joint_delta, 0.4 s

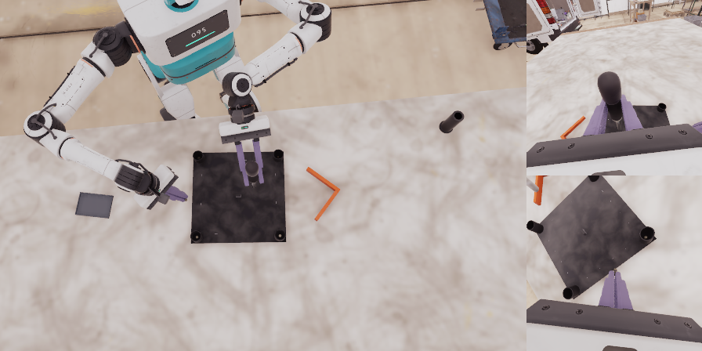R joints 92 66 -86 99 -78 77 18, 500 -289 74, 17 31 -93, 27 -93 -26, 3. L joints 108 10 -86 88 -121 70 -115, 616 -85 272, 77 -28 -57, -35 -94 0, 29. Torso joints 214. Base. Camera 883 -206 1375, -23 13 -96, 51 86 -1

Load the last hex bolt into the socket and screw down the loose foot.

R399531543485641307192498 L499500499502497500503471 T502 B500500500
